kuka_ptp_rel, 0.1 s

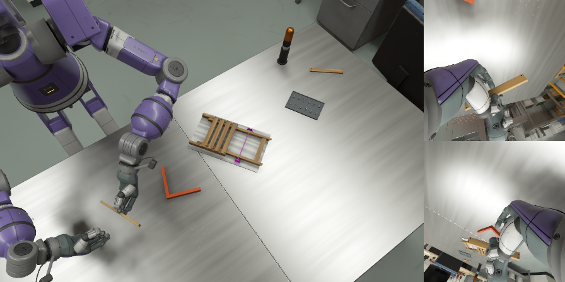R joints 64 19 -20 71 77 -89 110, 575 -49 187, 3 100 -5, 1 -5 -100, 16, tips 18 25 106, 18 68 108, 6 44 72, -10 41 64. L joints 70 42 -66 108 -128 40 8, 546 1 188, 60 -80 0, 1 0 100, 6, tips 17 -32 107, 19 -61 108, 7 -45 63, -10 -43 56. Torso joints 455. Base. Camera 896 150 1100, -39 23 -89, 55 83 -3

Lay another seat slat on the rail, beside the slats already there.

R: PTP_REL {A1 -1.68, A2 1.29, A3 -0.41, A4 5.13, A5 -3.24, A6 1.73, A7 3.64}
R: GRIP(15.6)
L: PTP_REL {A1 -1.20, A2 1.85, A3 1.32, A4 3.03, A5 -1.52, A6 3.91, A7 5.20}
L: GRIP(0.0)
